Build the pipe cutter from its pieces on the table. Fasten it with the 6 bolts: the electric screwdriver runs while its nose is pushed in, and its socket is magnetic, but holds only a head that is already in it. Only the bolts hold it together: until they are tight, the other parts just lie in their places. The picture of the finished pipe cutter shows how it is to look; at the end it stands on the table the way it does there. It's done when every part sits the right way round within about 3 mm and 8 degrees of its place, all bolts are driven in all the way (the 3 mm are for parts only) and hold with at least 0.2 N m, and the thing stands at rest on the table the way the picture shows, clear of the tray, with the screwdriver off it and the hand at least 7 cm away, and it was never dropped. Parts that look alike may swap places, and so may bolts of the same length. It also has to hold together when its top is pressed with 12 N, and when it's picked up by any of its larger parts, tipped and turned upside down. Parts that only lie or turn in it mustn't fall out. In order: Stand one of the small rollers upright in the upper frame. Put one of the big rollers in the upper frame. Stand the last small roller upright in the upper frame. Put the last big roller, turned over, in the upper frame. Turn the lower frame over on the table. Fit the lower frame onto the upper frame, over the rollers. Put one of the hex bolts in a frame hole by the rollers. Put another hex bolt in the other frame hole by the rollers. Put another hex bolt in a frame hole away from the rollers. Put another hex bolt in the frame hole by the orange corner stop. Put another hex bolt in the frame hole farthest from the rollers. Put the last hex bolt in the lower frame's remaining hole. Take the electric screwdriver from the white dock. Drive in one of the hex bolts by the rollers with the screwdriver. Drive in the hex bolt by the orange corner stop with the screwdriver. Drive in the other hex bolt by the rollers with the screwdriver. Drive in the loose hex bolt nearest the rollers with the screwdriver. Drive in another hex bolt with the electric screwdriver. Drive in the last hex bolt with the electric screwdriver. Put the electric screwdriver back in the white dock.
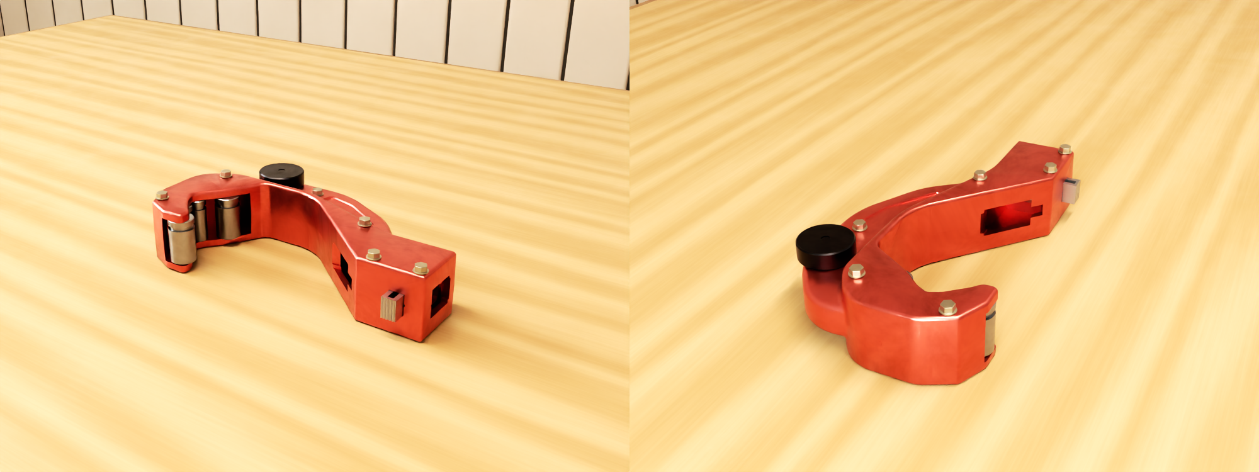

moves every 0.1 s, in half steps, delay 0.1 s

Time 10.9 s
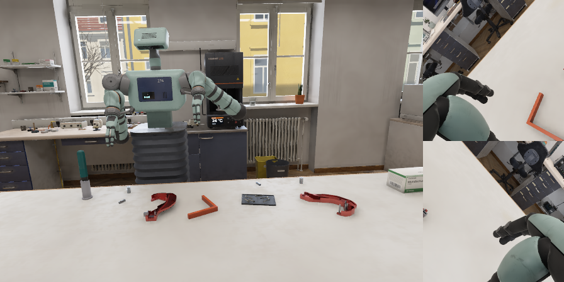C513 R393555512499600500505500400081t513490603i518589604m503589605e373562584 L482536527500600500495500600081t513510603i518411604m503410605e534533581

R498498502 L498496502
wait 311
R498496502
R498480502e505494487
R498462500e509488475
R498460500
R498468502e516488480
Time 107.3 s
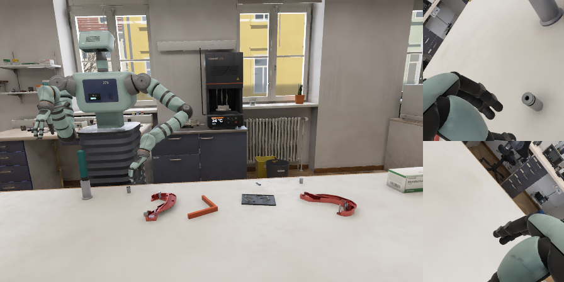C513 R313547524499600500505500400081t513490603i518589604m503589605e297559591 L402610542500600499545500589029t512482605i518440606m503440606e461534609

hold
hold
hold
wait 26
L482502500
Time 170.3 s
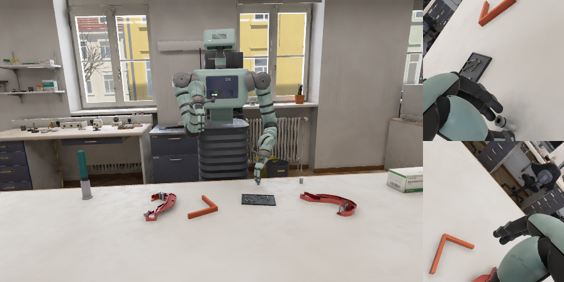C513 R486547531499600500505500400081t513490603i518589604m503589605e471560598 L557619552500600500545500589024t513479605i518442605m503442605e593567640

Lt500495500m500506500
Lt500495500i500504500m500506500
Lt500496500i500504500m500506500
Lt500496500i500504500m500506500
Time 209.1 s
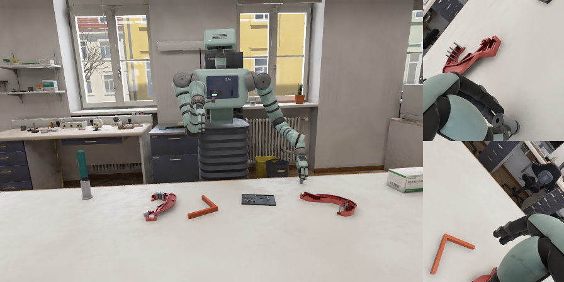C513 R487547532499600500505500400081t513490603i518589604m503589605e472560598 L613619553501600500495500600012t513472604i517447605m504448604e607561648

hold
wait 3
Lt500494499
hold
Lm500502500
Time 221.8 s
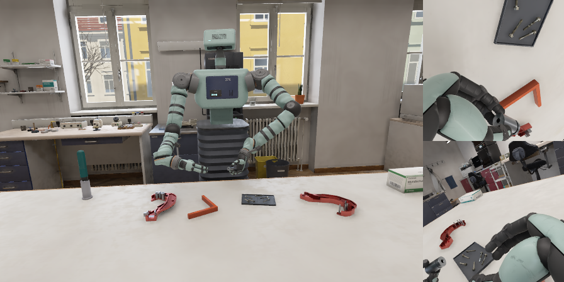C513 R488591522587534536538500408030t512518604i517561605m503561605e443561599 L521596535432483428512401512011t513472604i518447605m504449605e605533579

R515506510 L477494496491534513500
R517504510 L477494496491534513500e492506499
R517502508 L477496494491532511500
R515502508e498500502 L477496493493530511500
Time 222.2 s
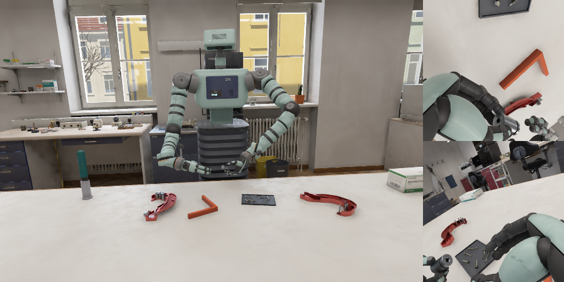C513 R492593524587535536538500408030t512518604i517561605m503561605e443561600 L515595534419472449524404515011t513472604i518447605m504449605e604534579

R513502509 L481496494495524509500
R507500507e492498501 L486496498496516504500
L492496501498508502500
hold
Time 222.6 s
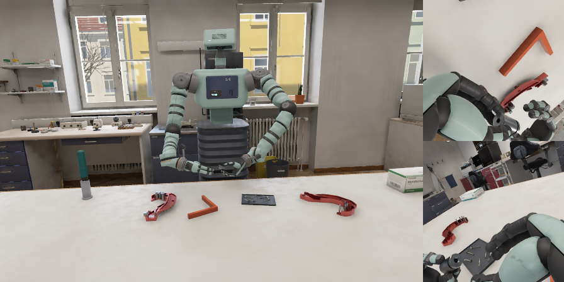C513 R494594525587535536538500408030t512518604i517561605m503561605e443562601 L511595533413466463531406513011t513472604i518447605m504449605e598532575

R502498502
R502498502 Lt500493498
hold
hold
hold
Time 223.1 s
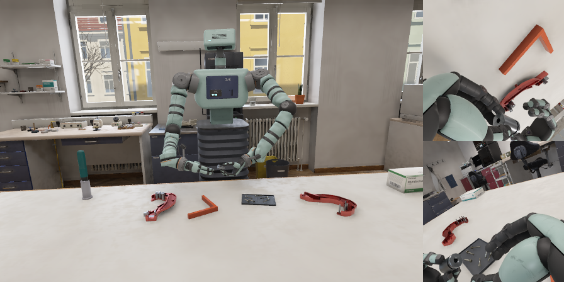C513 R494594525587535536538500408030t512518604i517561605m503561605e442561601 L511595533413466464531406513011t513472604i518447605m504449605e598532575

hold
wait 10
R511490507498500502500
R528478517
R537478522498500502500
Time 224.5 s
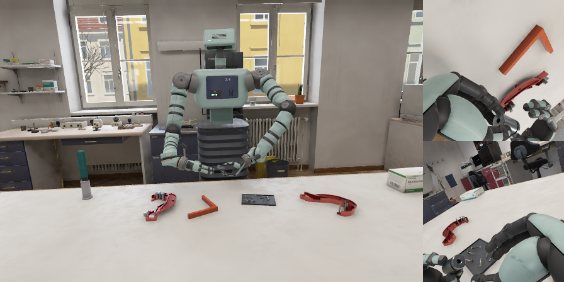C513 R496593526586536536538500408030t512518604i517561605m503561605e442562602 L511595533413466464531406513011t513472604i518447605m504449605e598532575

R532488521e493504513
R524498515
R517500508
R511500505
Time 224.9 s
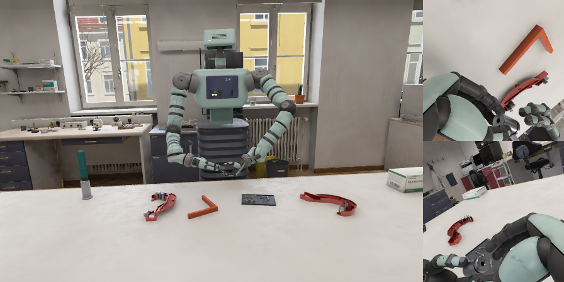C513 R503592530586537536538500408030t512518604i517561605m503561605e442563606 L511595534413466464531406513011t513472604i518447605m504449605e598532575

hold
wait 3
Li499506498
hold
hold
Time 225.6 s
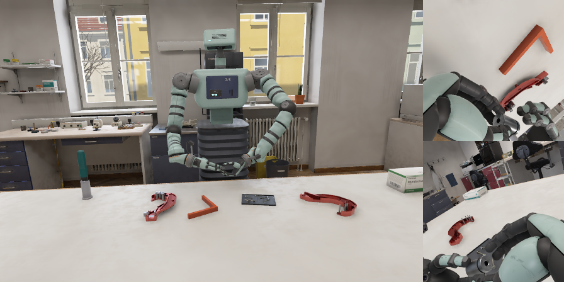C513 R503592530586537536538500408030t512518604i517561605m503561605e443564606 L511595534413466464531406513011t513472604i518447605m504449605e598532575

R502498502500498502500
R504498504 Li499505499
R504498504
hold
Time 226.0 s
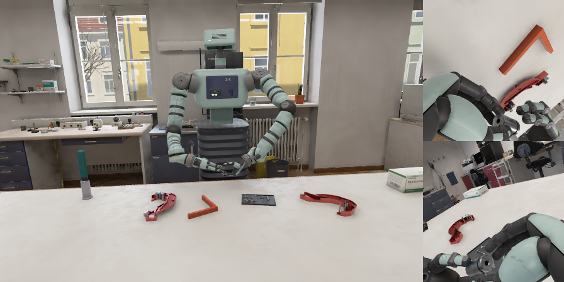C513 R504592530585537536539500408030t512518604i517561605m503561605e443563606 L511595533413466464531406513011t513472604i517447605m504449605e598532575

hold
Rt500503500i500499500m500498500
Rt500505500i500496500m500495500
Rt500505500
Rt500505500i500496500m500495500
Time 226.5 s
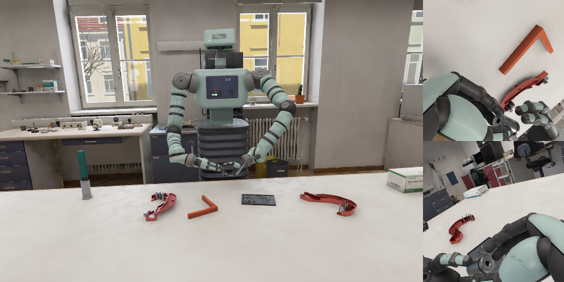C513 R504592530585537536539500408027t513520604i517560605m503559605e443563606 L511595533413466464531406513011t513472604i517447605m504449605e598532575

Ri500496500
Ri500499500m500499500
Rt501506498i500496499m500498499 Lt500493498
Rt501510497i500494499m500496499
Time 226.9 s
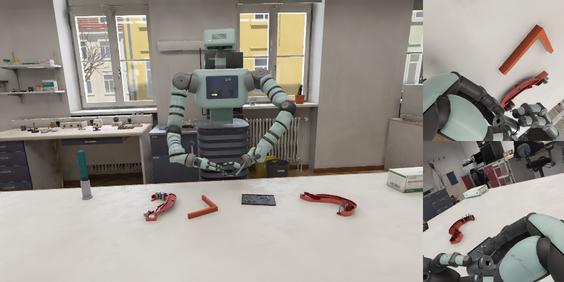C513 R504592530585537536539500408018t513525605i517555605m503554605e443563606 L511595533413466464531406513011t513472604i517447605m504449605e598532575

Rt501507498i500496499m500497499
Rt500507498i500495499m500497499 Li500506498
hold
Rt500508498i500494498
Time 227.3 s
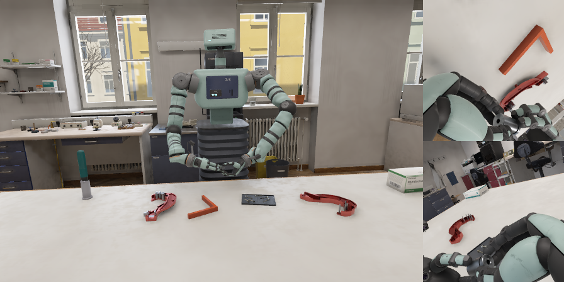C513 R504592530585537536539500408012t513528604i518554605m503552605e443563606 L511595533413466464531406513011t513472604i517447605m504449605e598532575

Rt501507498
Rt501507498
Rm500498500
hold
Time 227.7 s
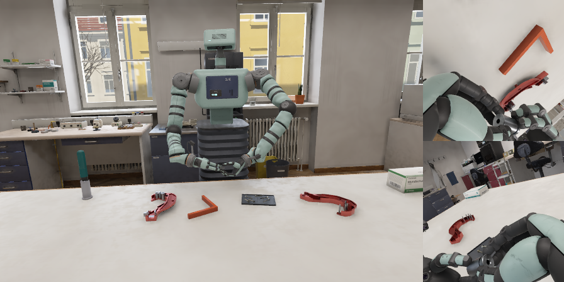C513 R504592530585537536539500408011t513529603i518553604m503551605e443563606 L511595533413466464531406513011t513472604i517447605m504449605e598532575

hold
Rt501508498m500498499 Lt500493498i500505498
Lt500497499i500502499m500501499
Lt500501500i500499500m500499500
Ri499494499
Lt500502500i500498500m500498500
Lt500502500i500498500m500497500
Rm500497499 Lt500504500i500496500m500496500
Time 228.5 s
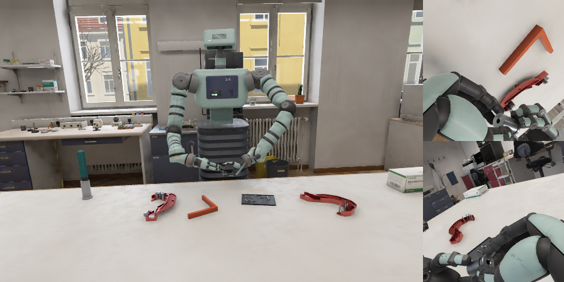C513 R504592530585537536539500408011t513529604i517553605m503551604e443563606 L511595533413466464531406513015t513474604i517446605m504448605e598532575

Lt500508500i500493500m500491500
Lm500493500
Lt500506500
Li500499500
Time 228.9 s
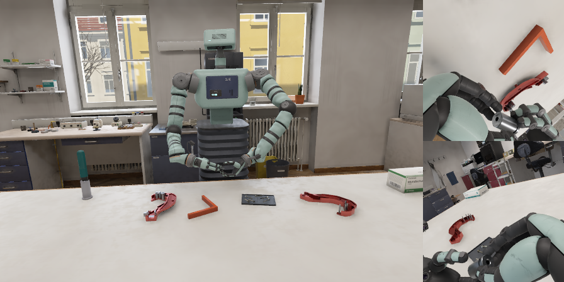C513 R504592530585537536539500408011t513529604i517553605m503551604e443563606 L511595533413466464531406513028t512480604i518439605m503440605e598532575

hold
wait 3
Ri500493498
hold
hold
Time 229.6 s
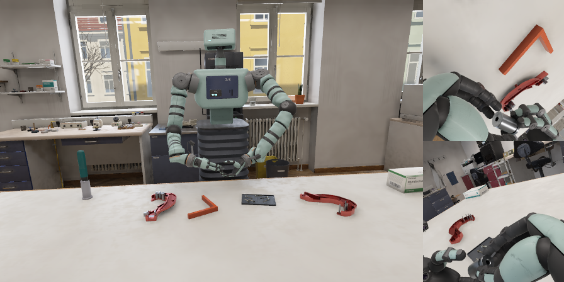C513 R504592530585537536539500408011t513529604i517553605m503551604e443563606 L511595533413466464531406513032t512483604i518438605m503439605e598532575

Rm501498500
hold
L504500504
L513504509
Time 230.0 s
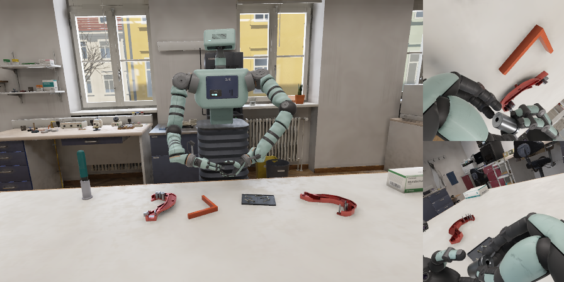C513 R504592530585537536539500408011t513529604i518552605m504551605e443563606 L511595533413466464531406513032t512483604i518438605m503439605e598532575

L524506513
L530508517
L532510519
L532508517
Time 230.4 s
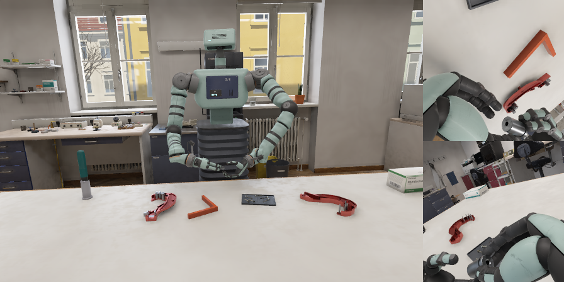C513 R504592530585537536539500408011t513528604i518552605m504551605e443563606 L516597536413466464531406513032t512483604i518438605m503439605e601532576

L526506513
L519506508
L511502505
Rt502508498m500497499
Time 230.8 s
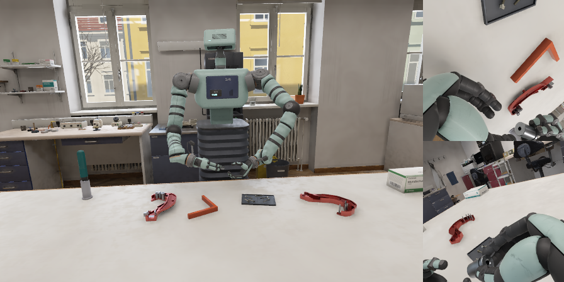C513 R504592530585537536539500408011t513528604i518552605m504551605e443563606 L522599538413466464531406513032t512483604i518438605m503439605e604533578

L500498502
hold
Rm500498499
hold
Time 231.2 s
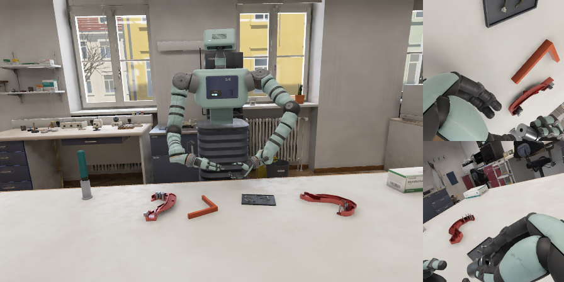C513 R504592530585537536539500408011t513528604i518552605m504550605e443563606 L522599538413466464531406513032t512483604i518438605m503439605e604533578

Rt501509497
hold
hold
hold
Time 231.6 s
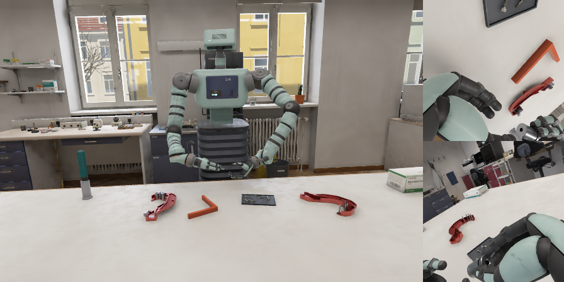C513 R504592530585537536539500408010t514528604i518552605m504550605e443563606 L522599538413466464531406513032t512483604i518438605m503439605e604533578

hold
hold
hold
Rt500508498
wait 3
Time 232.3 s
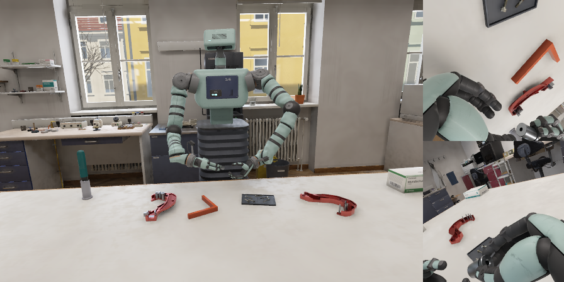C513 R504592530585537536539500408011t513528604i518552605m504551605e443563606 L522599538413466464531406513032t512483604i518438605m503439605e604533578

Rt501509497
hold
hold
hold
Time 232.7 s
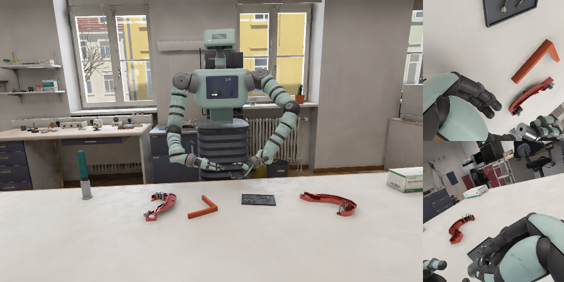C513 R504592530585537536539500408011t513528604i518552605m504551605e443563606 L522599538413466464531406513032t512483604i518438605m503439605e604533578

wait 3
R498498500
R482500498495500509500
R459502496492502519500
R437504493489502525500
R420504491487500532500
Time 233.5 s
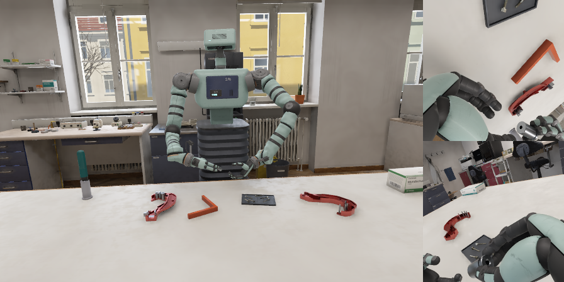C513 R500593529583544535539500408011t513528604i518552605m504551605e440563606 L522599538413466464531406513032t512483604i518438605m503439605e604533578

R414506489486500534500
R416508489486500534500
R420508487486502534500
R422510487486502534500
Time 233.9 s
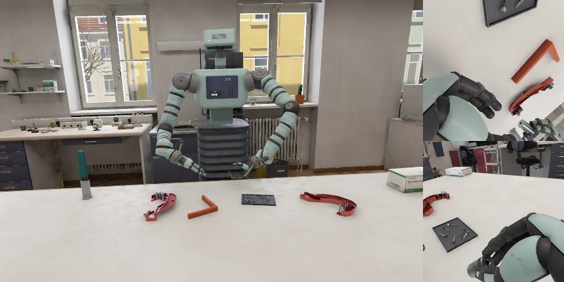C513 R481596526569566529538500408011t513528604i518552605m504551605e429560607 L522599538413466464531406513032t512483604i518438605m503439605e604533578

R422508487486500534500
R422506487486500536500
R422506487486502536500
R422506487486502534500t502508498
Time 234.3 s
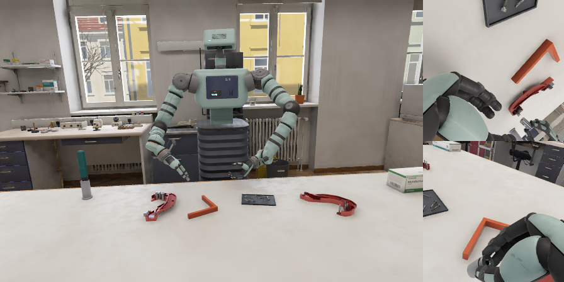C513 R463599523549585520538500407011t513528604i518552605m504551605e421557607 L522599538413466464531406513032t512483604i518438605m503439605e604533578

R422504489486500536500
R422504491486500536500
R420506491486502536500e485492506
R420508489488502536500
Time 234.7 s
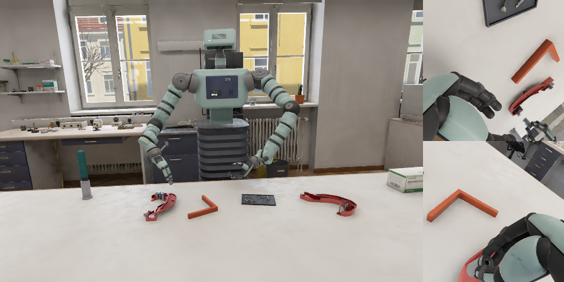C513 R445601519526596510537500407011t514528604i518552605m504551605e415553608 L522599538413466464531406513032t512483604i518438605m503439605e604533578

R424510488487502532500t500509497
R435512491489500527500
R461516496492500519500
R488516499
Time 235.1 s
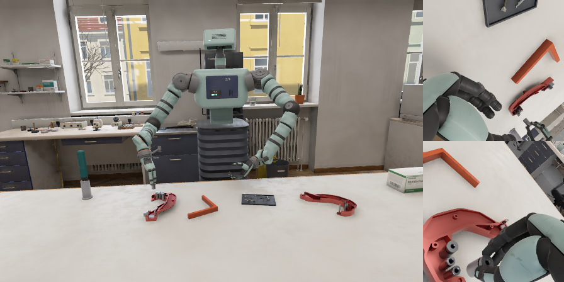C513 R428604516503600501536500407010t513528604i518552605m504551605e413552609 L522599538413466464531406513032t512483604i518438605m503439605e604533578

R500510502
hold
hold
hold
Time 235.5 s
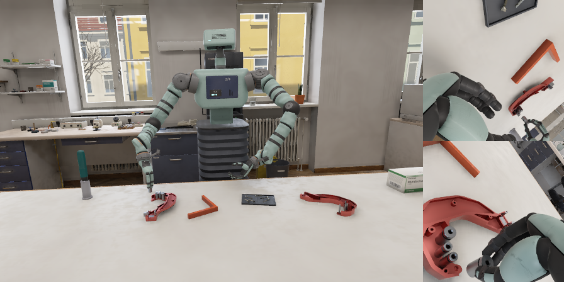C513 R426607516499600499536500407010t513528604i518552605m504551605e413552609 L522599538413466464531406513032t512483604i518438605m503439605e604533578

R502496502
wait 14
R504498502500500498500
R510500499
R512500497500500496500
R512500499i499493497
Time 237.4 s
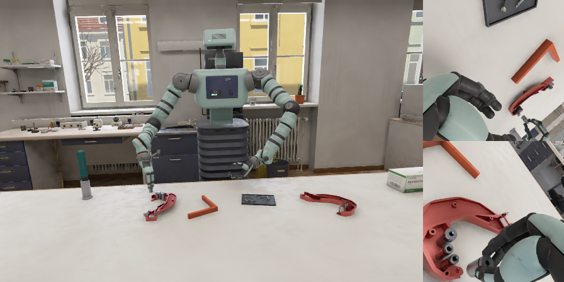C513 R427608516500600499536499407010t513528604i518552605m504551605e414553609 L522599538413466464531406513032t512483604i518438605m503439605e604533578

R508500501
Rt501508497
hold
Ri500494498
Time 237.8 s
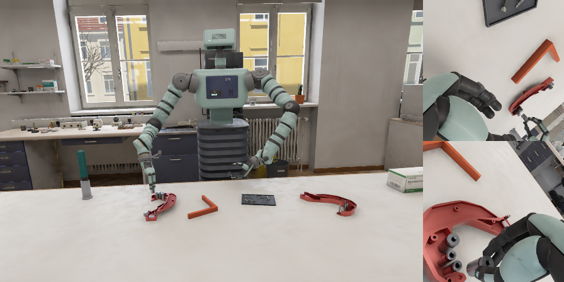C513 R428609515502600499536499407011t513528604i517552605m504551605e415553609 L522599538413466464531406513032t512483604i518438605m503439605e604533578

hold
hold
hold
hold
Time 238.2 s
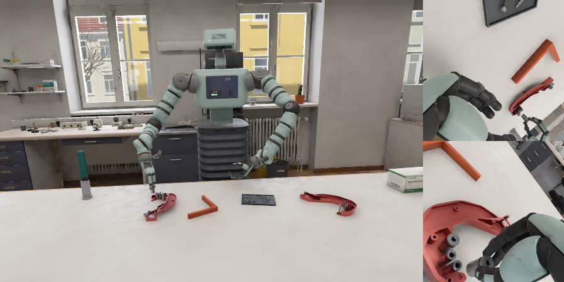C513 R428609515501600499536499407011t513528604i517552604m504551605e415553609 L522599538413466464531406513032t512483604i518438605m503439605e604533578

hold
hold
Rt501508498
hold
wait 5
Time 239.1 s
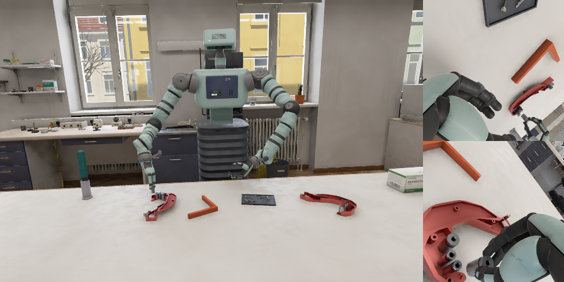C513 R428609515501600499536499407011t513528604i517552604m504551605e414553609 L522599538413466464531406513032t512483604i518438605m503439605e604533578

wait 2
R500496502498500500500
R500500502496500502500
R500504502496500504500
R500514502
R500520504
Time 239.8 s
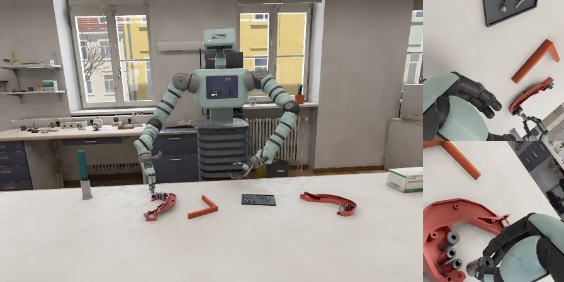C513 R428610515500600497536498407011t513528604i517552604m504551605e415553609 L522599538413466464531406513032t512483604i518438605m503439605e604533578

R500522502
R500520500
R502512500
R502506502
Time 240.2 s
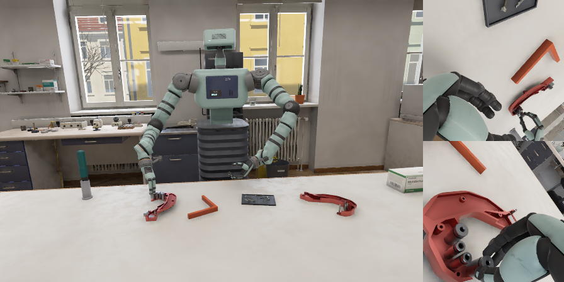C513 R428615515500600497536498407011t513528604i517552604m504551605e417554608 L522599538413466464531406513032t512483604i518438605m503439605e604533578

hold
hold
hold
R502496502
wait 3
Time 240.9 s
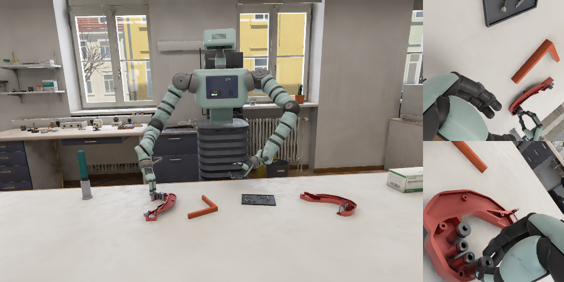C513 R428616515500600497536498407011t513528604i517552604m504551605e417554608 L522599538413466464531406513032t512483604i518438605m503439605e604533578

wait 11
R500496502500500502500
R502498502501500506500
R502498502503500506500
R502500502
R500502502500500502500
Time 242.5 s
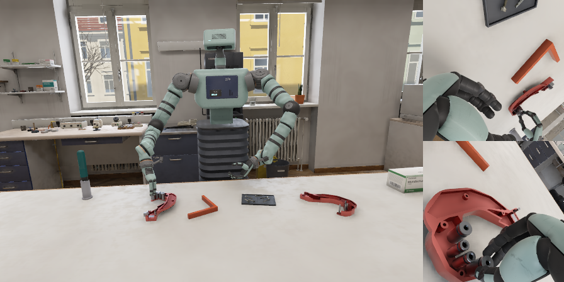C513 R428616515497600498536500407011t513528604i517552604m504551605e417554608 L522599538413466464531406513032t512483604i518438605m503439605e604533578

hold
R502498502
hold
hold
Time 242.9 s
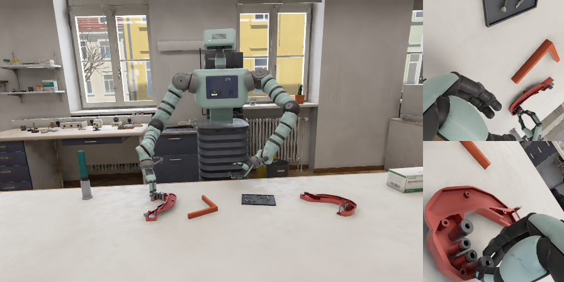C513 R428617515496600499536500407011t513528604i517552604m504551605e418555607 L522599538413466464531406513032t512483604i518438605m503439605e604533578

hold
hold
Rm500497499
Ri500495499
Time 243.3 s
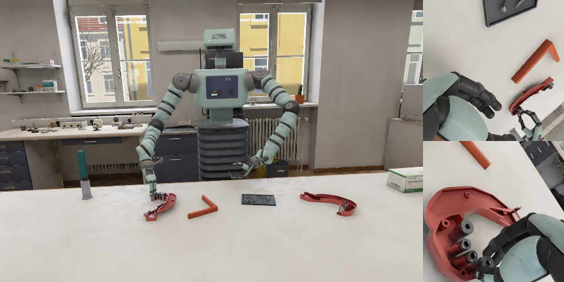C513 R428617515496600499536500407011t513528604i517552604m504551605e418555607 L522599538413466464531406513032t512483604i518438605m503439605e604533578

hold
hold
Ri500494498
hold
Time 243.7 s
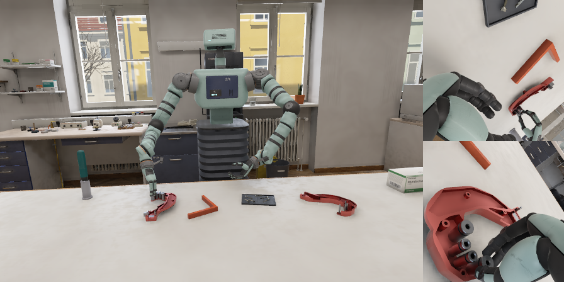C513 R428617515496600499536500407011t513528604i518552605m503550605e418555607 L522599538413466464531406513032t512483604i518438605m503439605e604533578

hold
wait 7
Rt500506498i499496499m500499499
Rt500501500i500499500m500499500
Rt500499500i500501500m500501500
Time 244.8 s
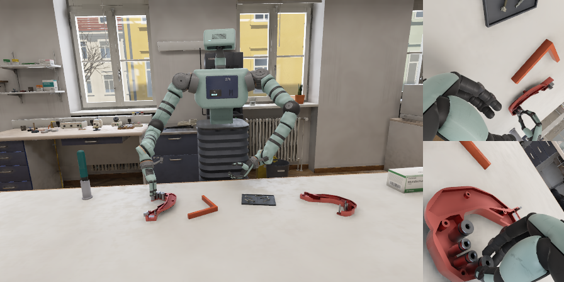C513 R428617515496600499536500407011t513528604i518552605m503550605e418555607 L522599538413466464531406513032t512483604i518438605m503439605e604533578

Rt500499500i500501500m500502500
Rt500498500i500502500m500502500
Rt500498500i500503500m500503500
Rt500496500i500504500m500503500
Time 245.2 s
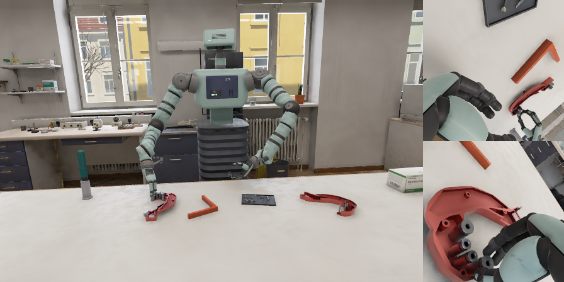C513 R428617515496600499536500407015t513526604i518554605m503552605e418555607 L522599538413466464531406513032t512483604i518438605m503439605e604533578

Ri500502500m500504500
Rm500504500
Rt500498500
Ri500501500
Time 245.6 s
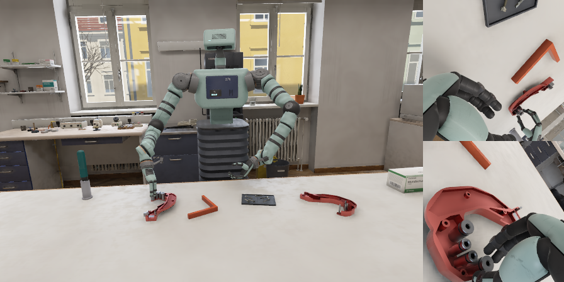C513 R428617515496600499536500407022t513522604i518556605m503557605e418555607 L522599538413466464531406513032t512483604i518438605m503439605e604533578

hold
R500494504
hold
R500492502
R502484500
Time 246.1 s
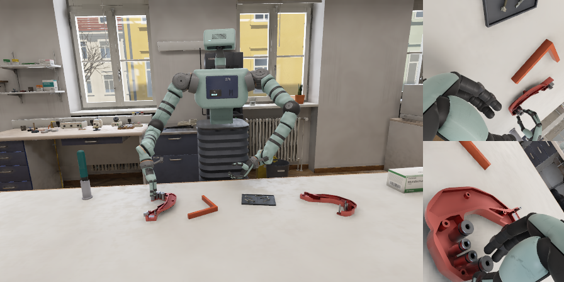C513 R428617516496600499536500407024t513521604i518557605m503558605e418555608 L522599538413466464531406513032t512483604i518438605m503439605e604533578

R496476498t500497500i500503500m500503500
R475474493
R460478486
R460484486
